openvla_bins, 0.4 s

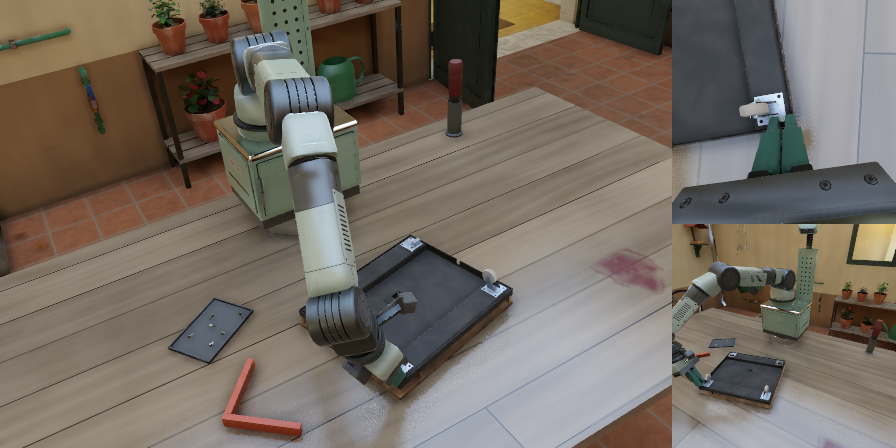R 92 244 1045, 40 53 75, 67 39 -63, 6. Camera 869, -9 -81 -58

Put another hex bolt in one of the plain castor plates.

128 129 128 128 128 128 57
